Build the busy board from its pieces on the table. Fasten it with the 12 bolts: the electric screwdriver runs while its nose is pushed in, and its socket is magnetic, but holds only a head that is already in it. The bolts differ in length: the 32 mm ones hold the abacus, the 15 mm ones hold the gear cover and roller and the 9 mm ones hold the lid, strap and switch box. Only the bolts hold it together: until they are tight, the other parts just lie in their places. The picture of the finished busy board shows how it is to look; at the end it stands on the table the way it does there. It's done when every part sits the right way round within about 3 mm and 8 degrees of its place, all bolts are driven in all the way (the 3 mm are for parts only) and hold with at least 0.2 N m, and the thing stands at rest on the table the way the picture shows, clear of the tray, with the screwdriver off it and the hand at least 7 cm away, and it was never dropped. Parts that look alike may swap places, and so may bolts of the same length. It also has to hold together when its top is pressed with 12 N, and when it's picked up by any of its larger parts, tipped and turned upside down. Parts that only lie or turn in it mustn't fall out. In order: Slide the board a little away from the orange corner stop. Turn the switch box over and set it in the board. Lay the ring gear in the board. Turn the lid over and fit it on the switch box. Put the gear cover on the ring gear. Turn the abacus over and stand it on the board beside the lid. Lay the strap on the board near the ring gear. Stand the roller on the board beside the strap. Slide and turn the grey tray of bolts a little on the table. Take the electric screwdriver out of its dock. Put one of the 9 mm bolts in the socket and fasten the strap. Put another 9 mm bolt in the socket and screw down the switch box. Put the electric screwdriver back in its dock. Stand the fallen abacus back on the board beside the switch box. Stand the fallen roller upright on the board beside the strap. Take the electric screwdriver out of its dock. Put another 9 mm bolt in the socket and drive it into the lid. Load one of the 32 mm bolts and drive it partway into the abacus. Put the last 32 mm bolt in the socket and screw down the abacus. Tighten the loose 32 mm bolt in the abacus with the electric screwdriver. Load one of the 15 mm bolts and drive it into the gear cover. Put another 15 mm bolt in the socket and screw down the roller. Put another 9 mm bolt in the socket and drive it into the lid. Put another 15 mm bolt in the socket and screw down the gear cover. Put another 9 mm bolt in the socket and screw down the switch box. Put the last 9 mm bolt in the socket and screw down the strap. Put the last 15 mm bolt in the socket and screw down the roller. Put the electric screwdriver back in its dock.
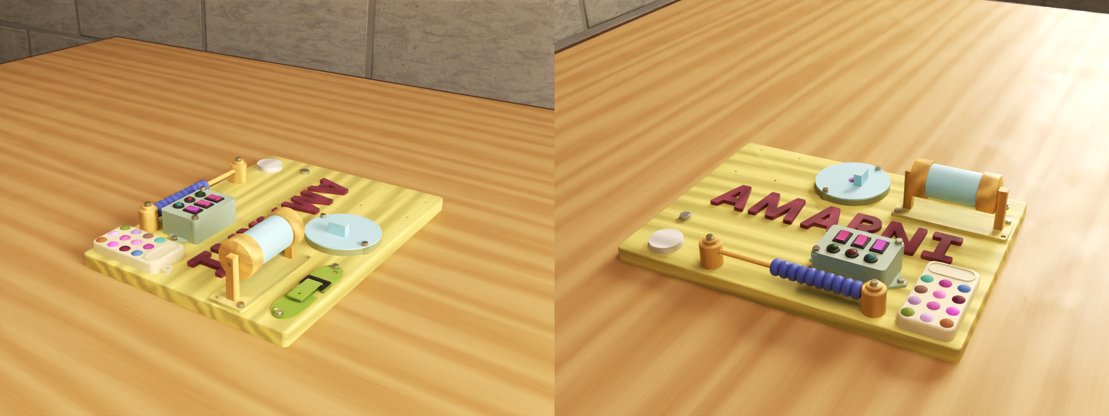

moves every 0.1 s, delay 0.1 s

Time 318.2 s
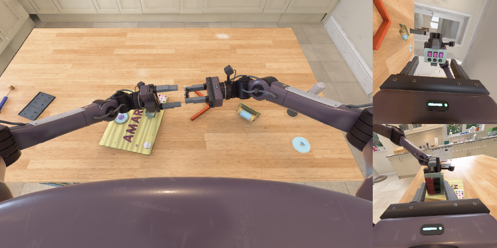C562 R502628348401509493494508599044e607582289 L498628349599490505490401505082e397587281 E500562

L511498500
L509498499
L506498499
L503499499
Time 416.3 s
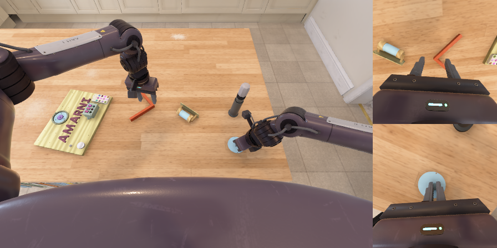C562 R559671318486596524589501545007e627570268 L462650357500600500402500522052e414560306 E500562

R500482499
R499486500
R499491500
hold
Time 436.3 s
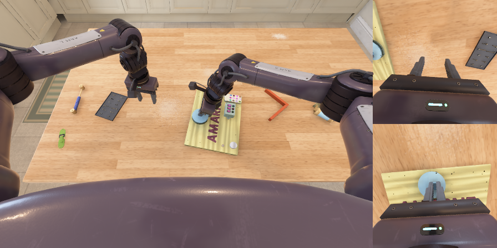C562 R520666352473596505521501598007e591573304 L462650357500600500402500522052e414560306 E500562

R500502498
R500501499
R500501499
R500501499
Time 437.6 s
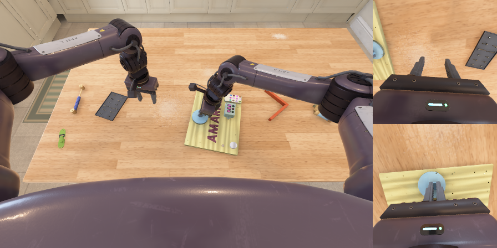C562 R520668352473596505521500598007e591574304 L462650357500600500402500522052e414560306 E500562

R501500498
R500500499
hold
hold
hold
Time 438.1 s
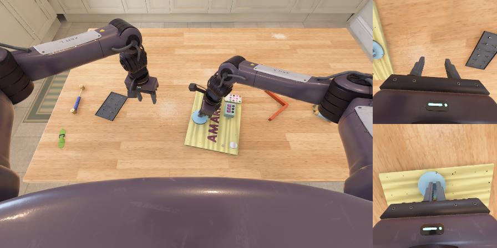C562 R520668352473596505521501598007e591574304 L462650357500600500402500522052e414560306 E500562

R502500498
R502500499
hold
R501499499
R500499499
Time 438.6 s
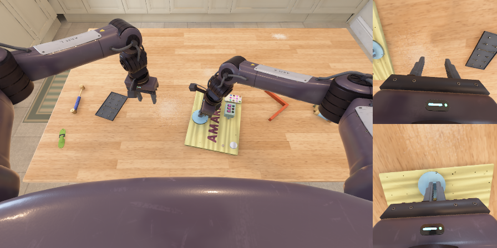C562 R520668352473596505521501598007e591574304 L462650357500600500402500522052e414560306 E500562

R499499498
hold
R500500498
R500500499
hold
R501501499
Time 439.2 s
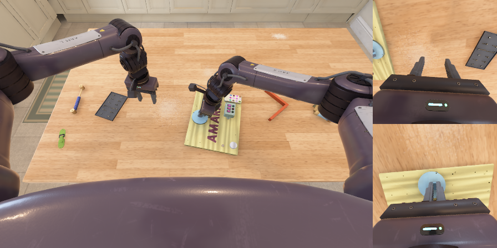C562 R520668352473596505521500598007e591574304 L462649357500600500402500522052e414560306 E500562

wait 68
R500500499
R500499499500500500514
R500499499500500500509
hold
hold
hold
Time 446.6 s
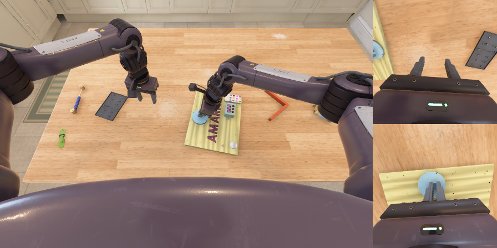C562 R520668352473596505521501598011e591574304 L462650357500600500402500522052e414560306 E500562

hold
hold
hold
R500499499
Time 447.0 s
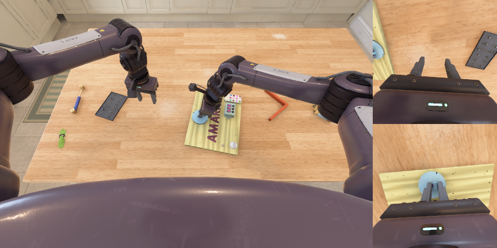C562 R520668352473596505521501598016e591574304 L462649357500600500402500522052e414560306 E500562

R500497499
R500494499
R501487499
R503482499
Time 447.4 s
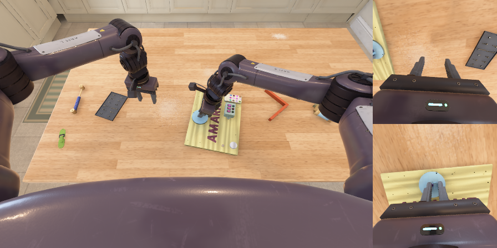C562 R520667352473596505521501598016e591574304 L462650357500600500402500522052e414560306 E500562

R502482498
R501487498e501492502
R501493498
hold
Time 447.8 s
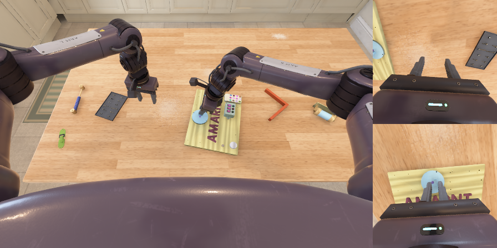C562 R521660351473596505521500598016e593571304 L462649357500600500402500522052e414560306 E500562

R500499499
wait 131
L498499499
L492500500e498495500
Re497500501 L484501501501499500503
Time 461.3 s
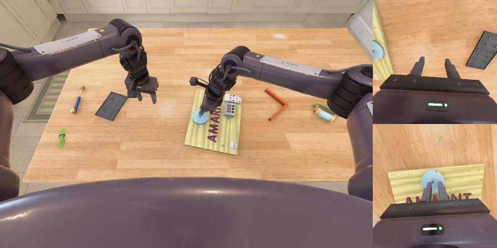C562 R521660351473596505521501598016e593570304 L462650357500600500402500522052e414560306 E500562

L474501503503498500500
L464502506503498499495
L456506506503497500500
L453505507504497500493
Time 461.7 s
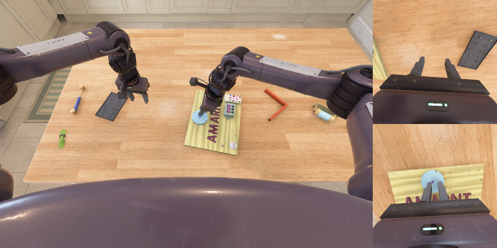C562 R521661351473596505521501598016e593570305 L451651359500600503402500520052e407558303 E500562

L453505507504497500500
L453505507504497500490
L452505507504497500500e485499488
Re498501502 L452504506504497500500
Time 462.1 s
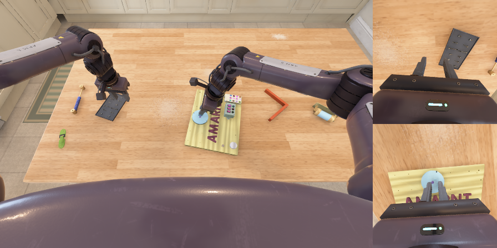C562 R521660351473596505521501598016e594570304 L430654363500600509401499515043e398559296 E500562

L453503507504497500500
L455503507504497500496
L455505506504497500500
L455504507504497499500
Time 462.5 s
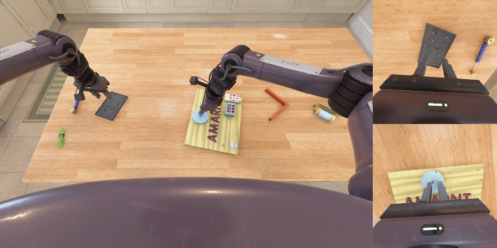C562 R521659352473596505521501598016e594570305 L409655366500599514401499510039e393557290 E500562

L455504507504497499500
L456503508504497500496
L456503508504497500500
L456504507504497500500
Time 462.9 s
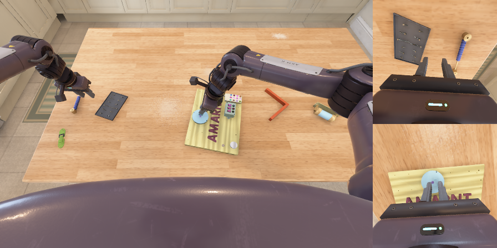C562 R521659352473596505521501598016e594570305 L389658370501598520400500506035e391559288 E500562

L459503506504497500500
L465502504503498500497
L476500503502499500507
L487500501502499500500
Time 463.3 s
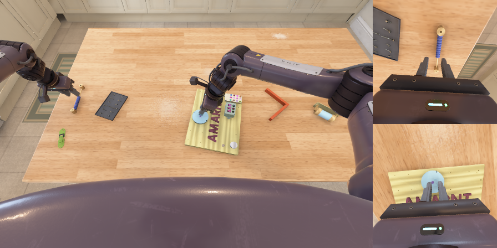C562 R521659351473596505521501598016e594570305 L371660373501597525400500502032e394562291 E500562

L495499500
L499498498
hold
hold
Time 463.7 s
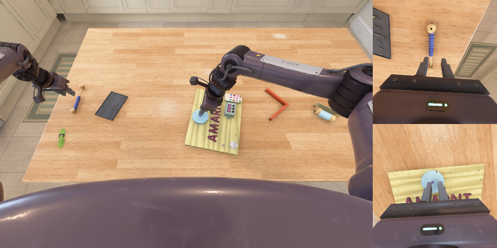C562 R521659351473596505521501598016e594570305 L367660374501596526400500501032e396564292 E500562

hold
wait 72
L502501497
L503504495
L505509492500499500500
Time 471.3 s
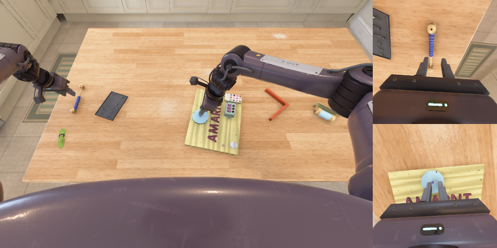C562 R521659351473596505521501598016e594570305 L367661374501596527400500501032e396564292 E500562

L507516489499498500500
L508518490
L508515493
L506512496
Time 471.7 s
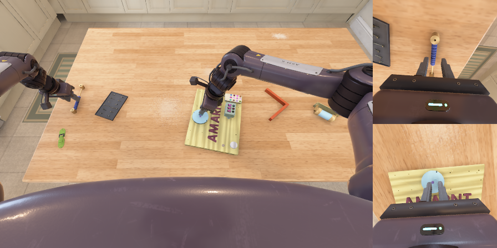C562 R521659351473596505521501598016e594570305 L370668371500597526400500499032e395567290 E500562

L503511499
L502507501
L501505499
L501502498
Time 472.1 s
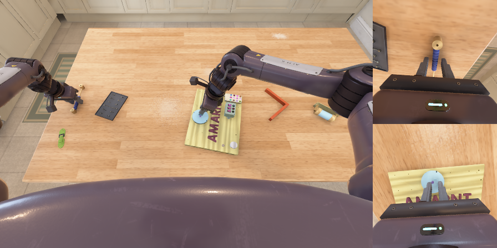C562 R521659351473596505521501598016e594570305 L370672371500597526400501499032e397570291 E500562

hold
hold
L501498498500500500468
hold
hold
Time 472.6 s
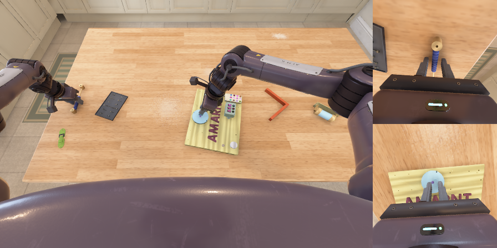C562 R521659351473596505521501598016e594570305 L370673371500597526400501499032e398571292 E500562

L502498498
hold
hold
hold
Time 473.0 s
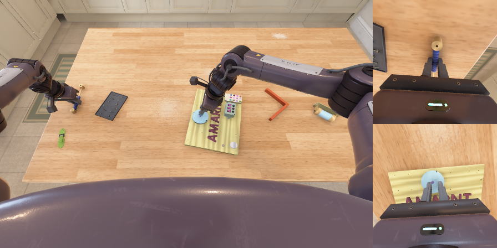C562 R521659351473596505521501598016e594570305 L370673371500597525400501499014e398571292 E500562

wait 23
R501499499500500501500
R499497499500499503500 L502496498
R498494498500499507505 L502491498
R497489498500499511500 L502484498e496488499
R496485498501499515500 L505478497500501499500
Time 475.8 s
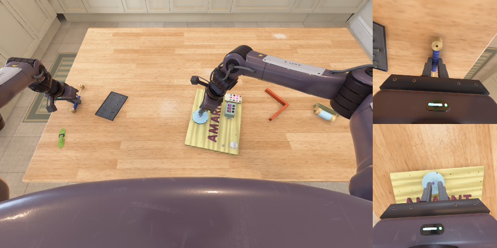C562 R520658351469595504520502598016e596570303 L370672371500597526400501499014e398570291 E500562

R496482497501499519500 L513475496500504497500
R496480497501499521500 L522477494500507495500
R495480498501498521500 L534482493501511492500
R495480498501498521504 L544486492501514489500
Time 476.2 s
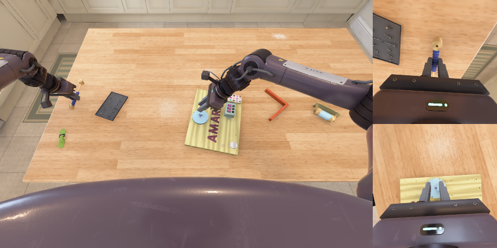C562 R518652351445583505517506598021e606572296 L375663370506597526400505505014e391563287 E500562

R496479498501499521500 L549488492502516487500
R497479498501499521500 L551488491503517486500
R497478498501498521500 L551488489504517486500
R497478498501498521504 L551487489504516487500
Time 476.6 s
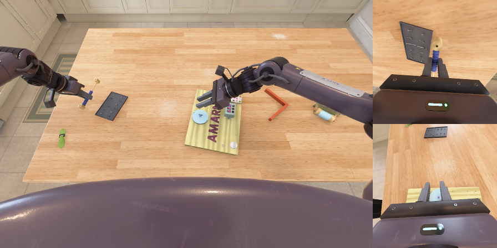C562 R515643350422562504513509599025e612575289 L395658367529593524407522528014e387561282 E500562

R498478498501499521500 L551488489505516487500e498500496
R498478497501499520500 L551489489506515486500
R498478497501499520500 L551489489507515486500
R498479497501499520503 L551488490507515486500
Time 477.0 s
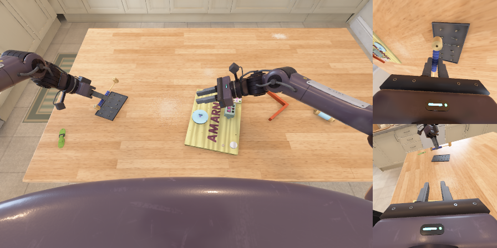C562 R514633350406535503507511599029e615579283 L417653363552583522422536551014e384561279 E500562

R498481498501499519500 L551487491508514486500
R498483498501499517500 L550487490509513486500
R500488497501499512500 L549487490510513485500e504507503
R501492497501500507500 L549488491510512485500
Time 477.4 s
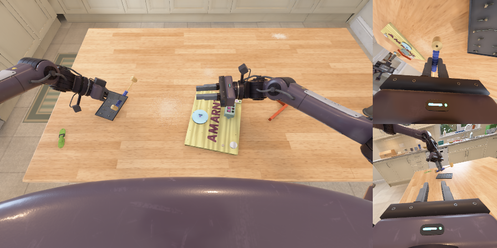C562 R512625349400508501502511599032e614585280 L439648359572567517444542571014e384564278 E500562

L548489491510511486500
R500499499499500501504 L548490490511511485500
L548488489511510485500
R500500499500500500500 L548487489512509485500
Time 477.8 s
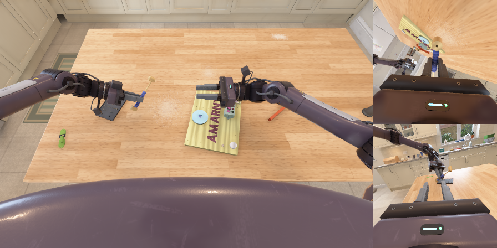C562 R512624349400501501502511599032e613586280 L461644356588547512467540586014e387569279 E500562

L549487490512509485500
R500499498500500500504 L550488490512508484500
R501499499500500500497 L548487490513507484500
L545486489513506485500e517519509
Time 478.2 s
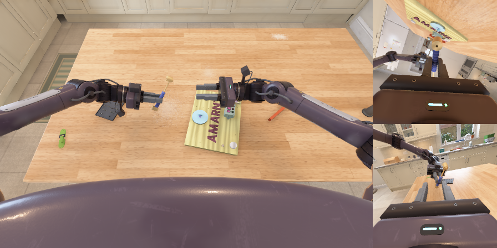C562 R512624349400501501502511599036e613587280 L482639352597524505488529595014e392578282 E500562

L541487490511505486500
L534490493509504487500
L524493495507502491500
L514496496504501495500
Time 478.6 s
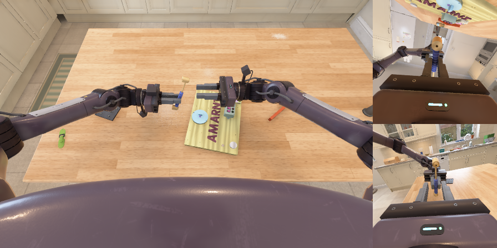C562 R512623349400501501502511599033e613586279 L500633349600502499500513599014e399586285 E500562

L505497498502500497500
L501499498501500499500
hold
L500499499
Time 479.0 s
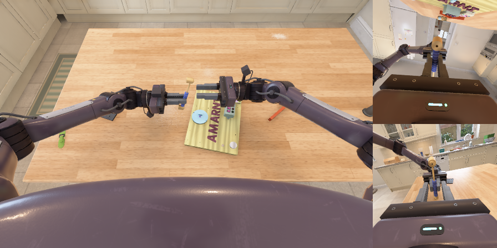C562 R512623349400501501502511599033e613586279 L504632348600497499502509600014e401588286 E500562

hold
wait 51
R498500498
R495502498
R492504498500499500500
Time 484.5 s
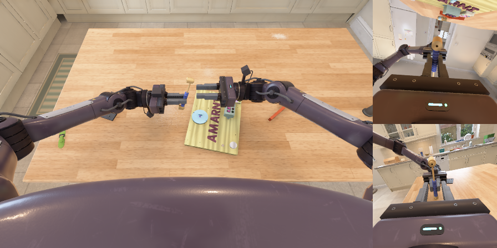C562 R512624349400501501502511599033e613586279 L504632348600497498502509600014e401588286 E500562

R488505497
R486505497501499500500
R486504497
R488502499500499500500
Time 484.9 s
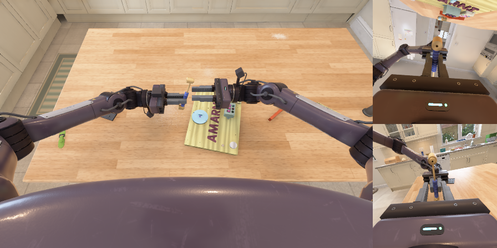C562 R507626348400501500500510599033e610588281 L504632348600497498502509600014e401588286 E500562

R490501499
R491500499
R493500499
R496500499
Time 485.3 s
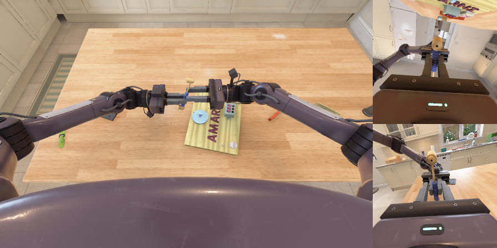C562 R503627348400501499499511599033e608590283 L504632348600497498502509600014e401588286 E500562

hold
R500499499
R500499499500500500467
hold
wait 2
